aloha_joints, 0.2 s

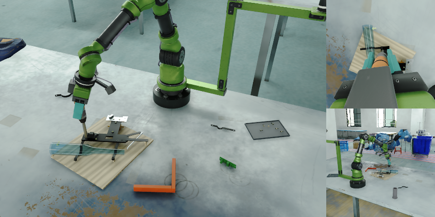R joints 1 19 -18 103 -25 55 38, 418 -173 159, 13 -28 -95, -90 -43 0, 35. Camera 1054 430 787, -73 -33 -60, -41 91 0
[0.016, 0.333, -0.316, 1.791, -0.430, 0.955, 0.668, 0.38]

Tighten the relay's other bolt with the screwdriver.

[0.016, 0.337, -0.317, 1.800, -0.428, 0.940, 0.676, 0.27]
